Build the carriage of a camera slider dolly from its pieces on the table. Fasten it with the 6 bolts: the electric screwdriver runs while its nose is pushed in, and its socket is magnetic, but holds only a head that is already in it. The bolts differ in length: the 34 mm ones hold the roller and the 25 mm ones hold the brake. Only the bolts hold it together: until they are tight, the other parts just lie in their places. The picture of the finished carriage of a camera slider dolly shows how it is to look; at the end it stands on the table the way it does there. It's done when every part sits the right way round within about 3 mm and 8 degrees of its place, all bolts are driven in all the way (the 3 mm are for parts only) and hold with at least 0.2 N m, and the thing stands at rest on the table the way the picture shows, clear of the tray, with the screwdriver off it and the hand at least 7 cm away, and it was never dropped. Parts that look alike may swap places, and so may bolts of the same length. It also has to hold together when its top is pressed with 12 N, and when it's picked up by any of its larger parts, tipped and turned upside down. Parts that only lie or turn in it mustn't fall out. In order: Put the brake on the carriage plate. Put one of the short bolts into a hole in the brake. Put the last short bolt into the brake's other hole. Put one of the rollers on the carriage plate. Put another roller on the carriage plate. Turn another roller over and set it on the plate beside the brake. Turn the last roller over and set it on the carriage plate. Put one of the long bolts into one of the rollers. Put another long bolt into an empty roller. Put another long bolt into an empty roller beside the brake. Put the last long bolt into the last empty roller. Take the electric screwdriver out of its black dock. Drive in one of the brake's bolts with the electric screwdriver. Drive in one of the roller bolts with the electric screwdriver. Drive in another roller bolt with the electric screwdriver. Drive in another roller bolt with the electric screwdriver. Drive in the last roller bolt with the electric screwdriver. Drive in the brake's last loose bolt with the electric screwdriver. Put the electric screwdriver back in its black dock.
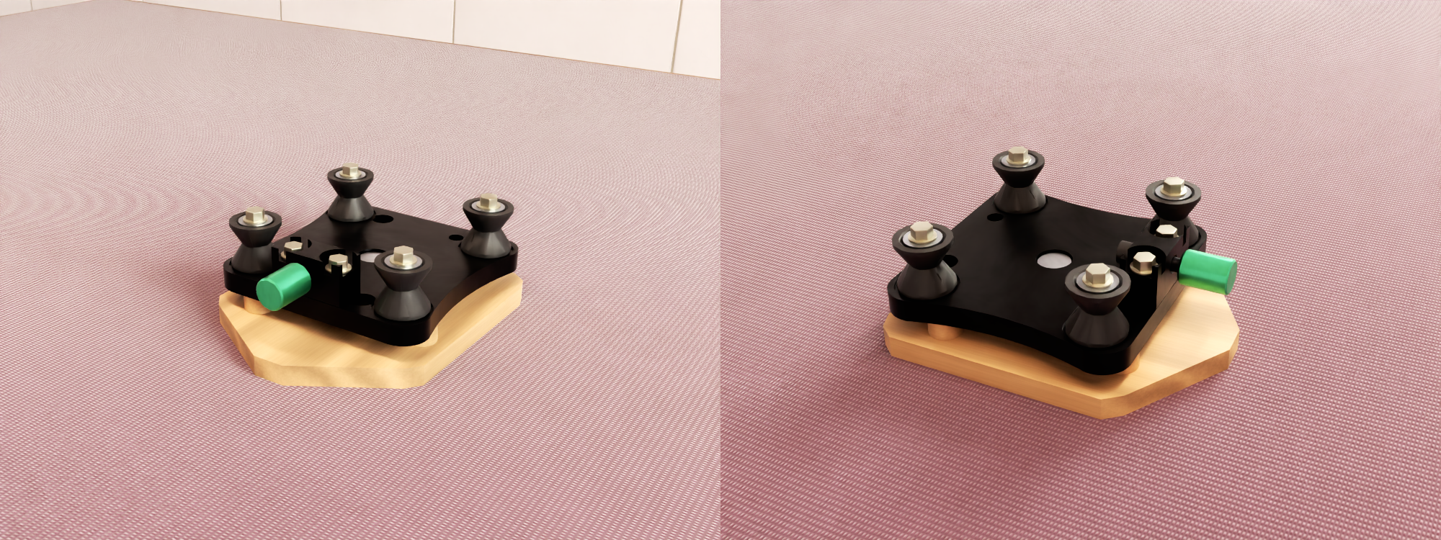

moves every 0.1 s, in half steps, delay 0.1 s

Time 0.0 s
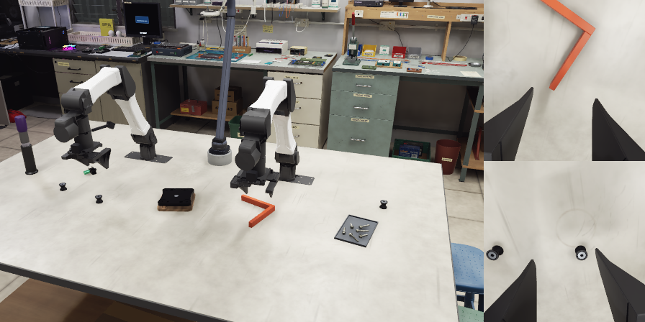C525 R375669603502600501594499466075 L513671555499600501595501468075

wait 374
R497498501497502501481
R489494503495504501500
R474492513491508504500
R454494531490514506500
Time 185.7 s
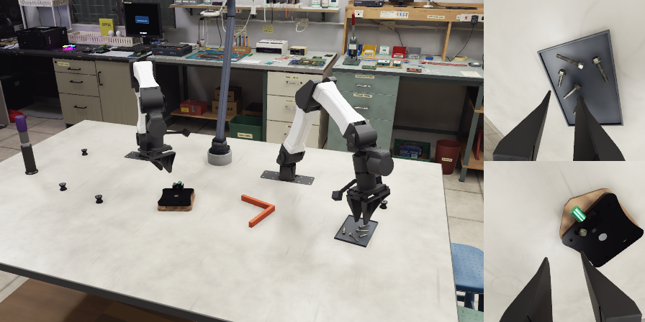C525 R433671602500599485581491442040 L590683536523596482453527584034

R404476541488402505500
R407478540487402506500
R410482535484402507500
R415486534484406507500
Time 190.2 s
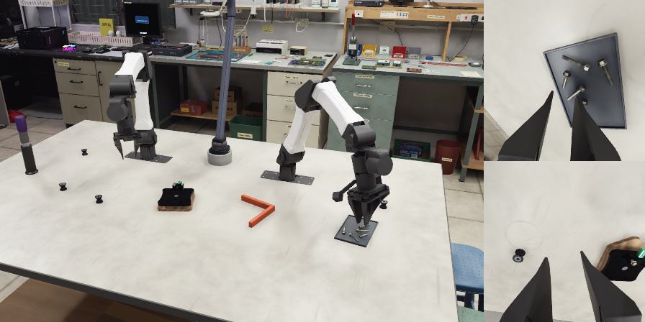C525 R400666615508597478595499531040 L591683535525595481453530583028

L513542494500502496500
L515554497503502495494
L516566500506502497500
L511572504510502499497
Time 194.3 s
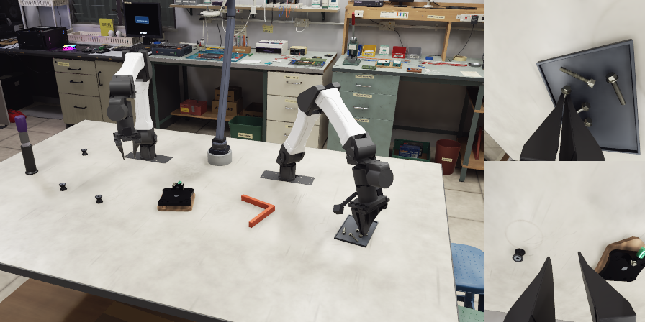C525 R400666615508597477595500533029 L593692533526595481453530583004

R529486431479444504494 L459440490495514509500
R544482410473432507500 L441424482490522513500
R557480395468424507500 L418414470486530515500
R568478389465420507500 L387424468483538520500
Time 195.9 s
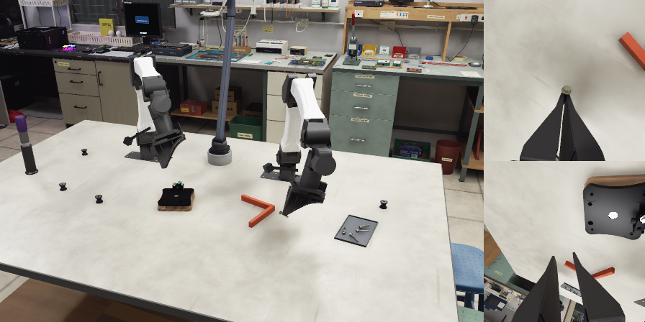C525 R442655575538581456499548588022 L529673534470591471504531595004

R655456442450422510500 L348438592495554536500
R656454448451428508500 L355440596497554537500
R652456455452434507500 L365442599498552538500
R643466466459444503500 L373442602499552537500
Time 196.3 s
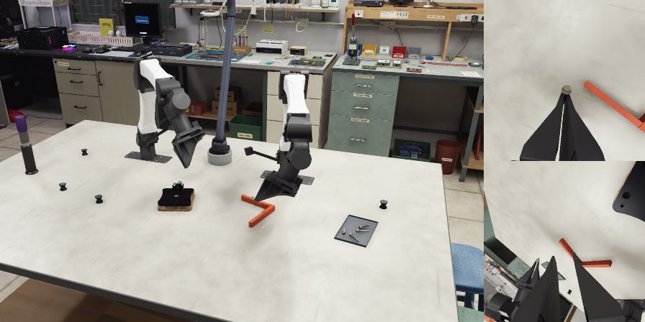C525 R462650569549575455470563572022 L508667544452585479522535591004

R630480477465452500500 L385446601500548532500
R608494482475464499500 L401450597500542528500
R586504484482474499500 L421456586498536522500
R561506483 L447466566500526516500
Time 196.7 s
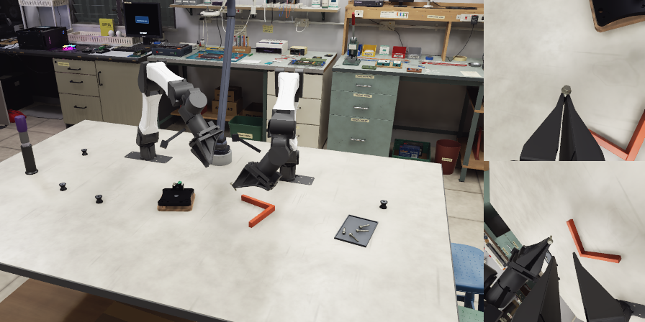C525 R478648567557570456455571555022 L492661556438578490536539585004

R542504483 L467476548500518512500
R530500485
R524496486494494499500
hold
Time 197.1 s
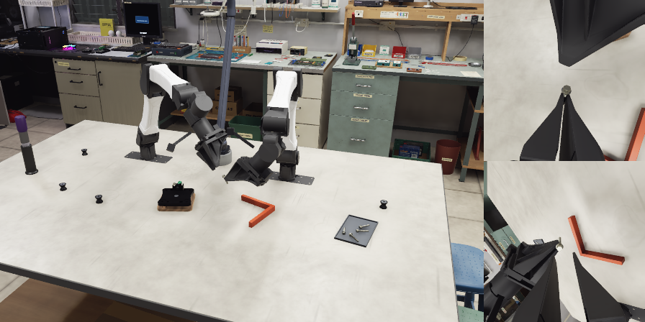C525 R482650566558569457453572552022 L487659561435576495540540582004

hold
hold
hold
hold
hold
hold
hold
R517502494
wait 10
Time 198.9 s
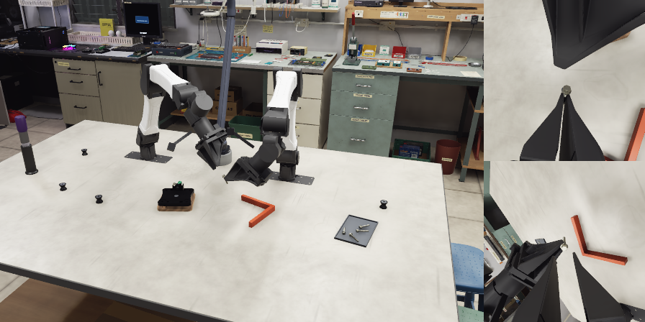C525 R483649566559568456453573551022 L487659561435575495540540582004

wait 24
R514504492498498499500
R511504486496504500500
R510508483496508500500
R518512481495510501500
R526520483
R535530484
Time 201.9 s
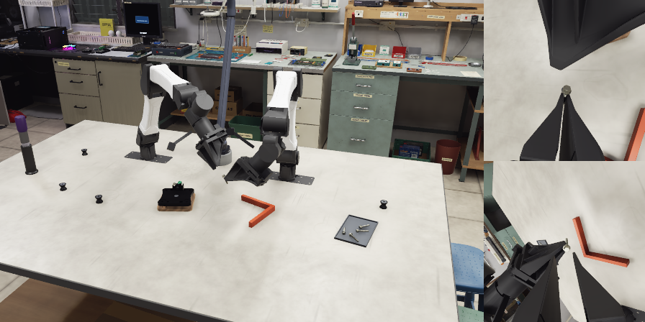C525 R483649565558568454454573550022 L487659561435575495540540582004

R538532483499504502500
R534526481498502499500
R528518477
R522510478
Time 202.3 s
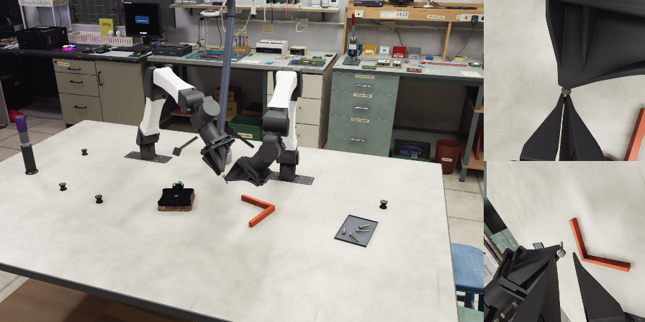C525 R486654564556569455453572552022 L487659561435575495540540582004

hold
R516500484
hold
R514498488497502498500
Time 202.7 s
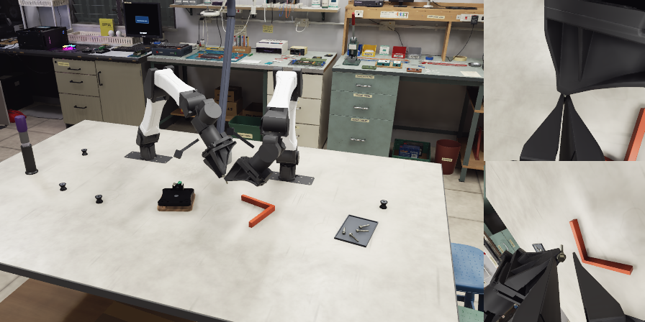C525 R487655563556569454453572551022 L487659561435575495540540582004

hold
hold
R513502489
hold
hold
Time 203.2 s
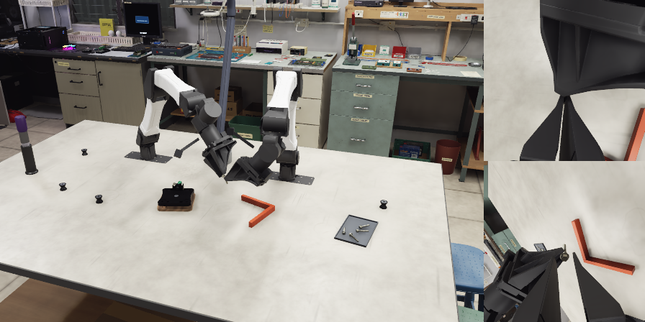C525 R487654563556569454453572551022 L487659561435575495540540582004

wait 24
R512506491498502499494
hold
hold
R512506491498502499494
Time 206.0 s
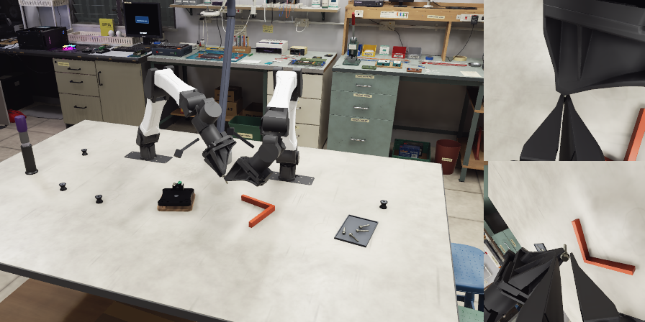C525 R487654563556569454453572551016 L487659561435575495541540582004

hold
R512506491498502499497
hold
hold
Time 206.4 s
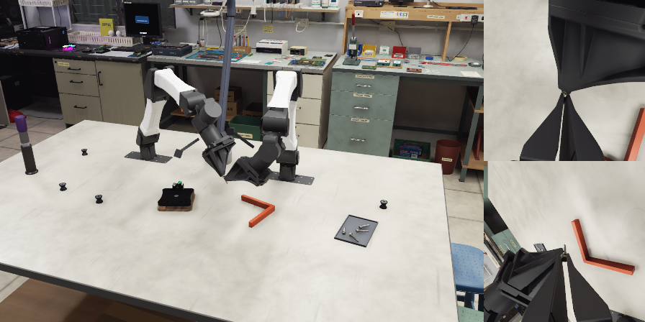C525 R487654563556569454453572551007 L487659561435575495541540582004

hold
R512504491498502499497
hold
hold
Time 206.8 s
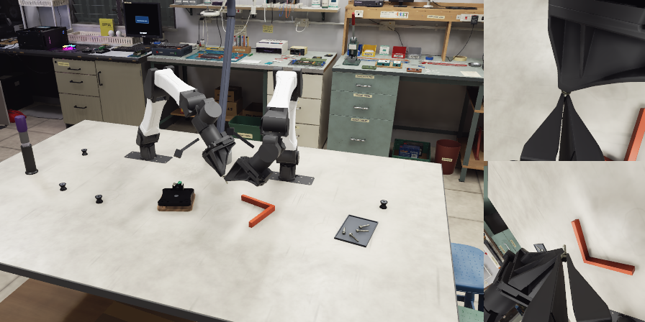C525 R487654563556569454453572551007 L487659561434575495541540582003

L495488516500504504504
hold
hold
hold
hold
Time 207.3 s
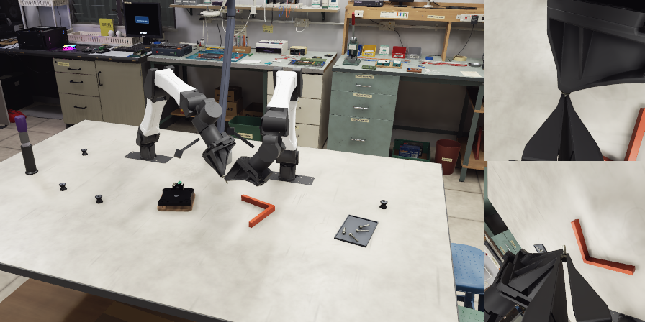C525 R487655563556569454454572552007 L487659561434575496541541582002

L496490514
hold
hold
hold
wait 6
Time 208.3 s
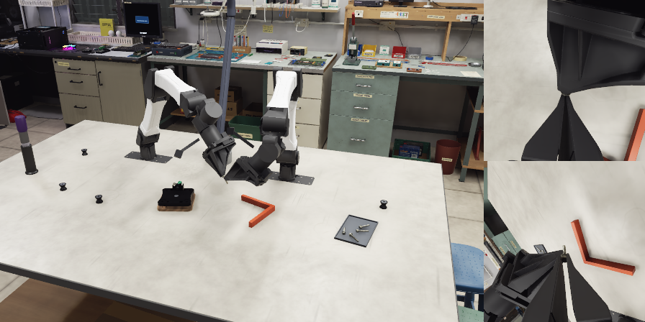C525 R487655563556569454454572552007 L487659562434575496541540582002

hold
hold
hold
hold
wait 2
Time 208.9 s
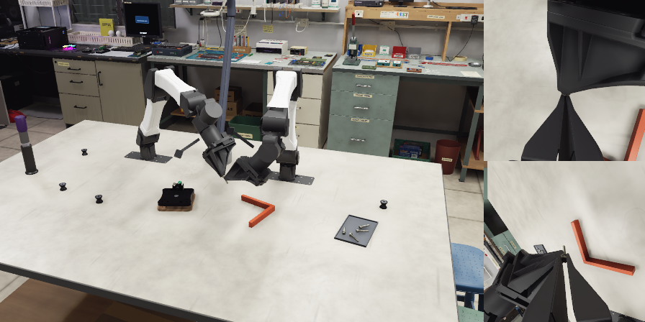C525 R487655563556569454454572552007 L487659562434575496541540582002

hold
hold
hold
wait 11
L497490512498504503515
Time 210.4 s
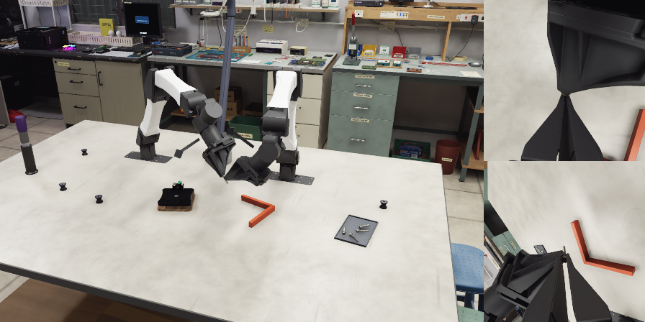C525 R487655563555569453454572552007 L487659562434575496541540582002

hold
hold
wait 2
R509498493 L502484513
R502496497 L509474512496506502500
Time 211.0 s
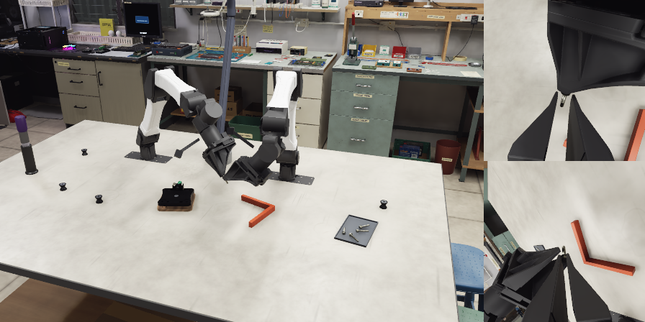C525 R487655563555569453454572552007 L487659562434575496541540582017

R495494504500500500500 L517468510495506501500
R488492512503500499500 L526462506494504499500
R474494520509506501500 L545468494493500489500
R457498526515512502500 L565482476493492480527
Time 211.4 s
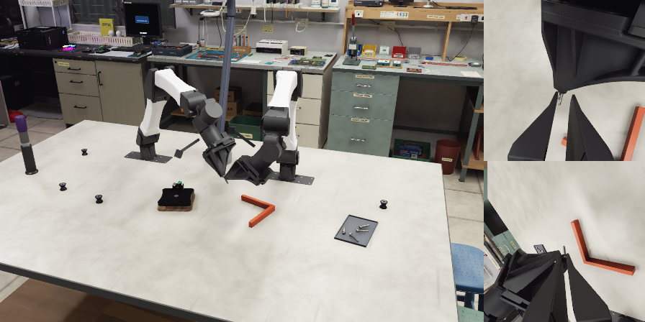C525 R487655563555569453454572552007 L489658562435576497542539582017

R436506541526522504500 L592502454491484472500
R416512555536530505500 L615518438491476464500
R399520568546540509500 L635532433493470461500
R388532580555548514500 L646542433497468459500
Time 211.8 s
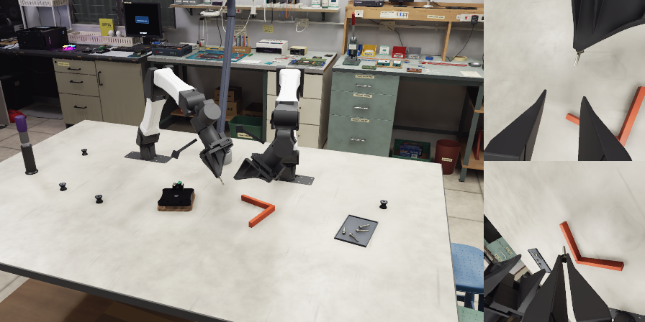C525 R482657566552574457456566561007 L500657556442581489538539584044

R378544593562554518500 L657548439499466458500
R371554605566558522500 L663550448502466457500
R369550613566560525500 L666548459505466456500
R367538619563560528500 L665544467507466457500
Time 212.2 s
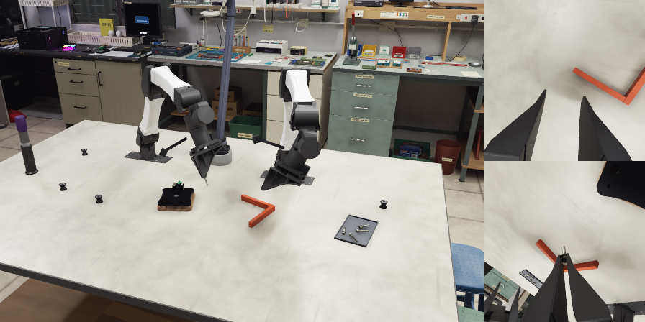C525 R469664576539587468467545583007 L520662548459589479528534589044

R377524618558558527500 L665544476508468458500
R392512613550554525500 L664544485510468459500
R411506596541546522500 L667542496512468460500
R428508578531536518500 L667538508513468461500
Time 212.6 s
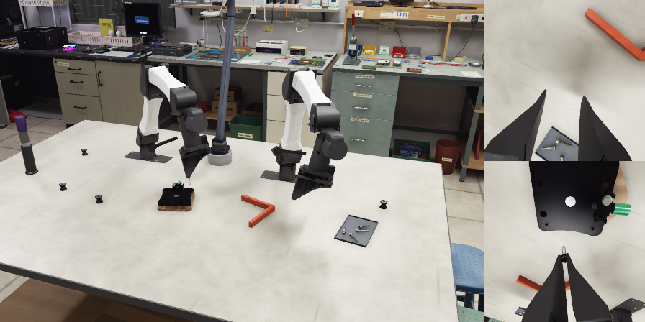C525 R455670589523596485485519597007 L542667544478594476517528594044

R445512558521526515500 L669532516515468462500
R459518538 L670528526515468462500
R471514525 L669524537519468465500
R480506514502510504500 L666522549520470466500
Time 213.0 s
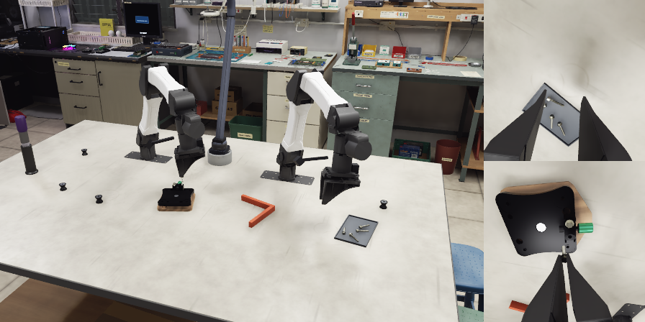C525 R450673596516599494493507600007 L562671545494597478505522597044

R487496506 L663522559522470467500
L660522567525470469500
L657520576527470470500
L656516582529470471500
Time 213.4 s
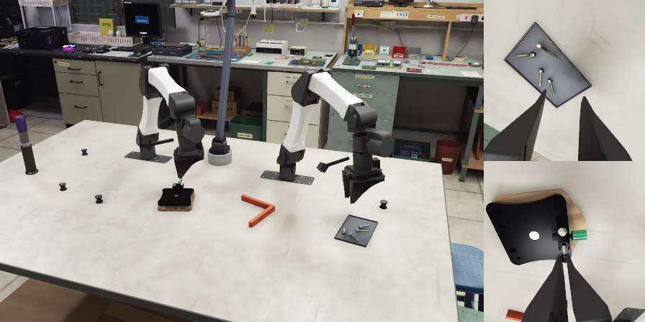C525 R448676598514599497495503600007 L584673552511598486491515598044

L647514589528470472500
L639510596527470474500
L621518594524472479500
L602532588521474484500
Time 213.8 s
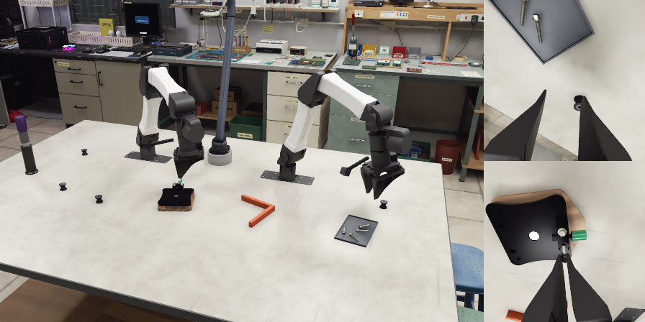C525 R448676598514599497496503600007 L607675565525597500474507596044

L576544572518480490500
L554552555
L528554540513494498500
L511550529
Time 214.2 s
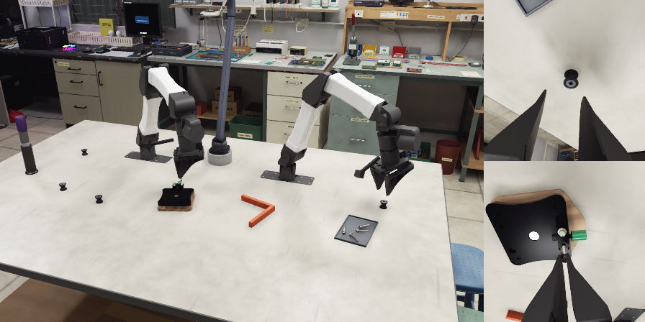C525 R448676598514599497496503600007 L618678575530595509463503593044

L503538518
L505528512
hold
hold
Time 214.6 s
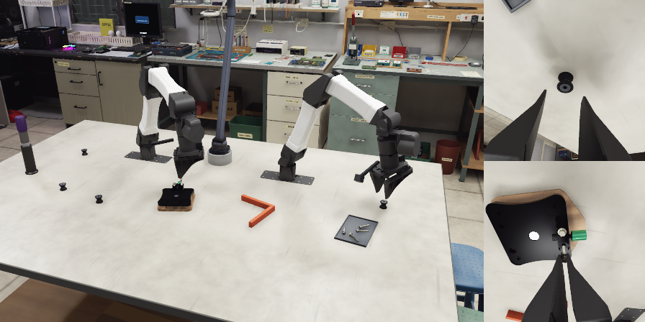C525 R448676598514599497496503600007 L618682577529595511463500593044

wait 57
R497490498497500498500
R503496499498496496500
R505498499499494497500
R505498499499492497500
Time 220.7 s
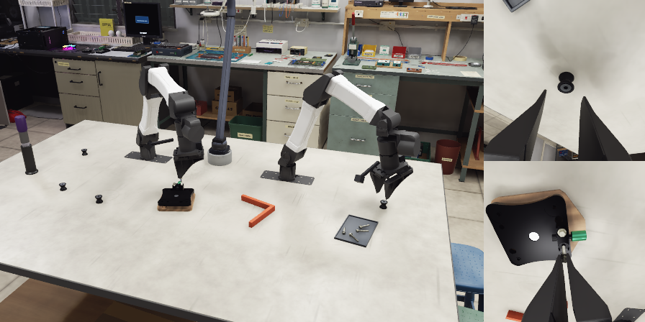C525 R448676598514599497496503600007 L618682577529595511463501593044

hold
hold
hold
hold
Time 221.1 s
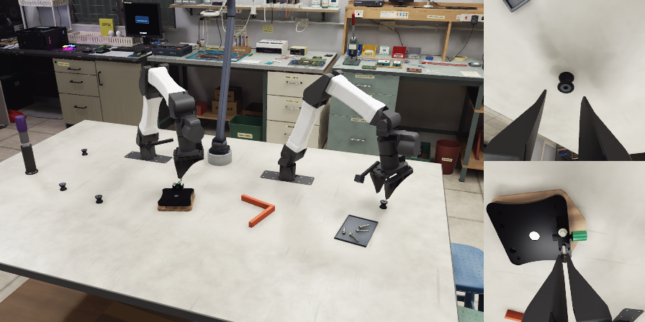C525 R448676598514599498494503600007 L618682577529595511463501593044

hold
hold
hold
hold
hold
hold
hold
hold
hold
hold
hold
hold
hold
hold
hold
hold
hold
hold
hold
hold
hold
hold
hold
hold
hold
hold
hold
hold
hold
hold
hold
hold
hold
hold
hold
R504496500
R504498500500496496500
hold
R504496500
hold
hold
R504496500
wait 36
R502502501501498498500
R502512501503500502500
R499522502505500503500
R499526502507500504500
R498530503509500505500
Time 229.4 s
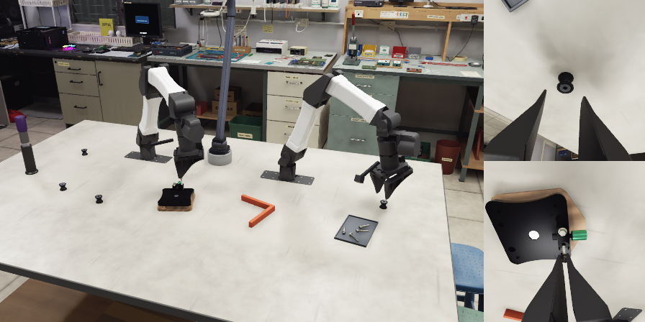C525 R449676598514599498493503600007 L618682577529595511463500593044

R498534503
R498530503509500505500
hold
hold
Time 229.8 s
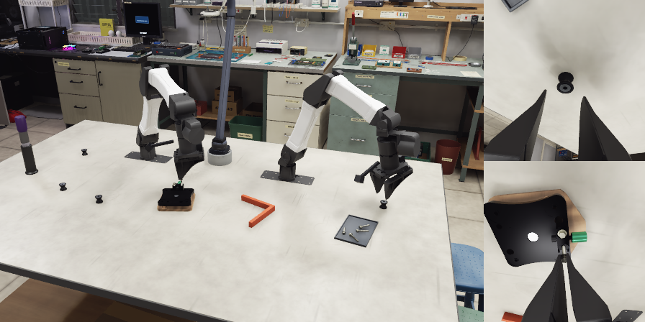C525 R449677598514599499493502600007 L618682577529595511463500593044

R498526503
hold
hold
hold
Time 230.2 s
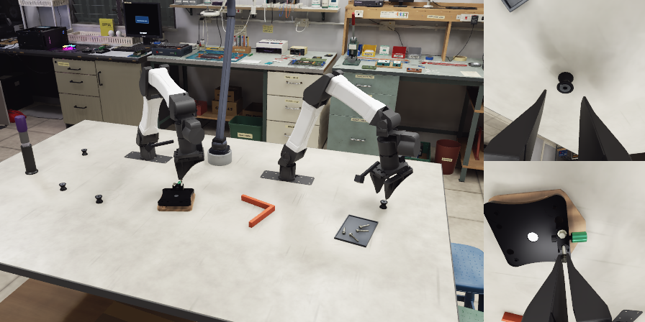C525 R449677598514599499493502600007 L618682577529595511463500593044

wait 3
R499520502505500503500
R500498500500500500500
R501478498493500496500
R501472498491500495500
R503470499
hold
R501472498
hold
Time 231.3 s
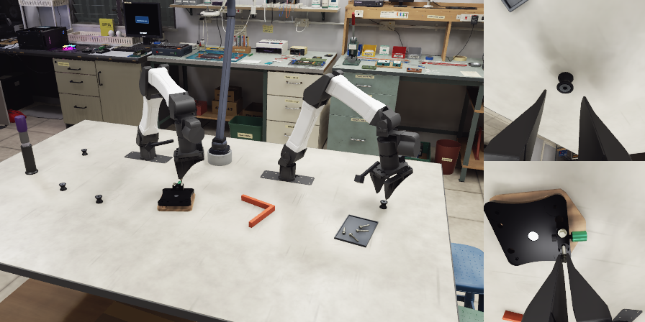C525 R449676598514599498493503600007 L618682577529595511463500593044

R501480498
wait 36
R501484498
R501498498500500500500
R500516500505500503500
R500522500507500504500
R500526500
R500530500509500505500
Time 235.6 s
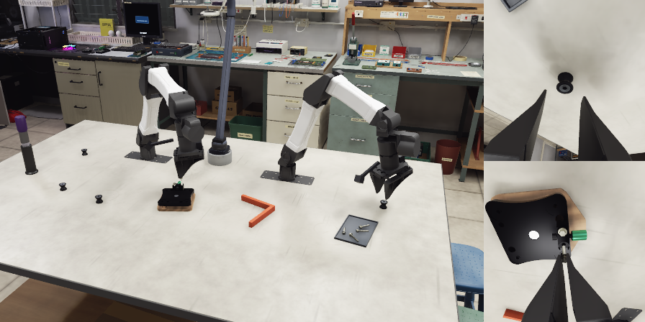C525 R449676598514599498493503600007 L618682577529595511463500593044

R500528500
R500524500507500504500
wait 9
R501508498502500501500
R502482497497500498500
R503470495493500496500
R503466495491500495500
hold
hold
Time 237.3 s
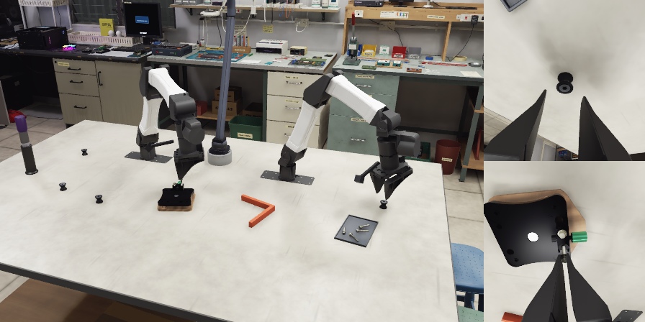C525 R449677598514599499493502600007 L618682577529595511463500593044

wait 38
R502472497
R502492497498500499500
R499516497503500502500
R498524499505500503500
R500526500507500504500
R500528500
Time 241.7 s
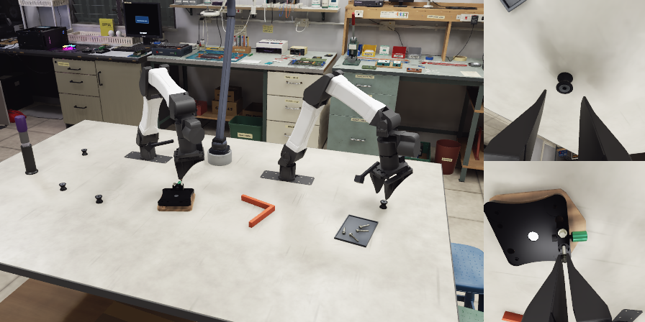C525 R449677598514599499493502600007 L618683577529595512463500593044

R500528500507500504500
hold
hold
R500526500507500504500
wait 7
R500518500505500503500
R503492499498500499500
R504470498493500496500
R504466498491500495500
R504464498
hold
R504466498491500495500
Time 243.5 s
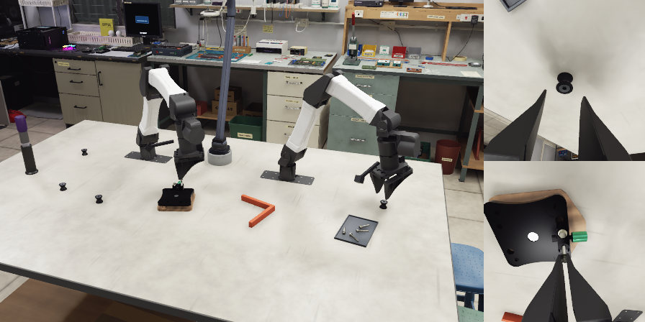C525 R449677598514599499493502600007 L618683577529595512463500593044

hold
hold
hold
hold
hold
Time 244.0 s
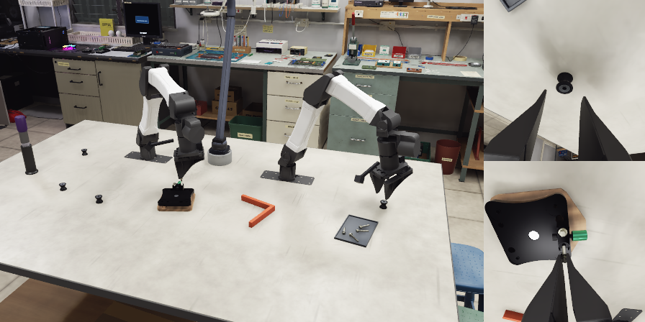C525 R449676598514599498493503600007 L618683577529595512463500593044

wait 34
R503488499497500498500
R503510499503500502500
R503520499507500504500
R502526501
R500530500509500505500
R499530502
R499528502507500504500
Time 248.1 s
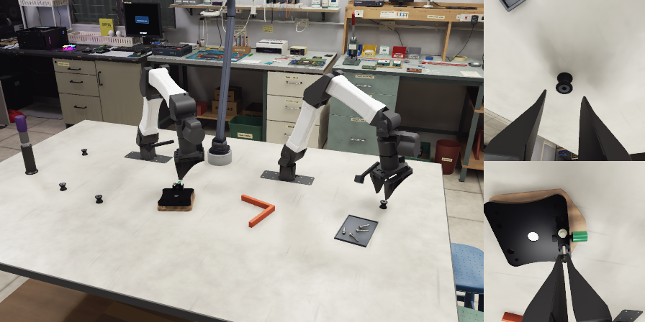C525 R449677598513599499493502600007 L618683577529595512463500593044

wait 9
R499518502505500503500
R501490498498500499500
R504468498493500496500
R505464496491500495500
R505462496
hold
hold
R505464496491500495500
hold
hold
hold
hold
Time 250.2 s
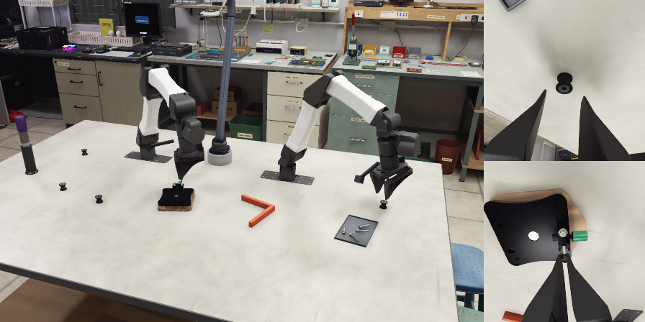C525 R449676598514599499493502600007 L618683577529595512463500593044

hold
hold
hold
hold
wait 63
